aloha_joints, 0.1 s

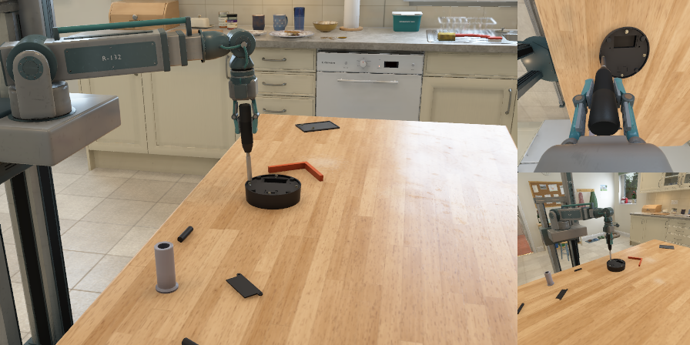R joints -28 92 24 24 -1 -90 -68, 511 237 207, 5 0 -100, 99 10 5, 32. Torso joints 685. Base. Camera 945 -1278 674, -24 90 -36, 97 25 -2
[-0.484, 1.609, 0.024, 0.024, -0.024, -1.567, -1.189, 0.34, 0.685, 0.000, 0.000, 0.000]

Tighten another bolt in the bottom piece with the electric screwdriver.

[-0.485, 1.605, 0.024, 0.024, -0.024, -1.563, -1.188, 0.01, 0.685, 0.000, 0.000, 0.000]
